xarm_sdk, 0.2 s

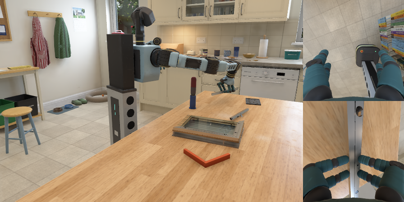R 587 -309 55, 2 31 -95, 4 95 32, 15, tips 19 -15 107, 19 16 108, -19 16 109, -19 -16 108. L 423 271 199, 0 0 -100, 0 -100 0, 112, tips 19 66 131, 19 -66 131, -19 -66 131, -19 66 131. Base. Camera -861 -1302 485, 59 76 -28, 79 -61 -1
right.set_servo_cartesian([586.8, -308.7, 54.9, 161.6, 0.5, 177.2])
right.set_gripper_position(116)
right.move_thumb(18.5, -15.5, 107.2)
right.move_index(18.6, 16.0, 108.2)
right.move_middle(-18.6, 15.6, 108.7)
right.move_ring(-18.6, -15.8, 107.9)
left.set_servo_cartesian([423.2, 271.1, 198.5, 180.0, 0.2, 0.2])
left.set_gripper_position(850)
left.move_thumb(18.6, 66.1, 131.0)
left.move_index(18.6, -66.1, 131.0)
left.move_middle(-18.6, -66.1, 131.0)
left.move_ring(-18.6, 66.1, 131.0)
base.move(0.0, 0.0, 0.0)

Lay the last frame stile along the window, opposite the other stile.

right.set_servo_cartesian([562.7, -324.0, 74.3, 161.2, 0.2, 183.7])
right.set_gripper_position(4)
right.move_thumb(18.5, -10.9, 104.5)
right.move_index(18.6, 7.9, 102.9)
right.move_middle(-18.6, 5.5, 102.3)
right.move_ring(-18.6, -6.0, 101.1)
left.set_servo_cartesian([423.3, 271.0, 198.4, 179.9, 0.1, 0.2])
